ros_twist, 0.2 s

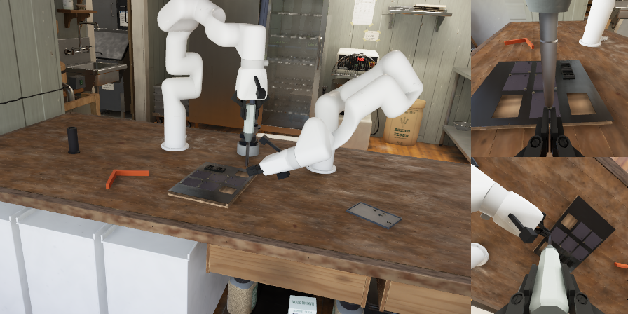R 361 79 280, 0 1 -100, 54 -84 -1, 34. L 363 108 71, -11 -88 -46, -99 13 0, 2. Camera 1652 373 604, -91 -24 -35, -27 96 5

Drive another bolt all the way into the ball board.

right_twist: {linear: {x: -0.001, y: 0.001, z: -0.008}, angular: {x: 0.00, y: 0.00, z: 0.00}}
right_gripper: {position: 0.000}
left_twist: {linear: {x: 0.000, y: -0.002, z: -0.002}, angular: {x: 0.00, y: 0.00, z: 0.00}}
left_gripper: {position: 0.000}
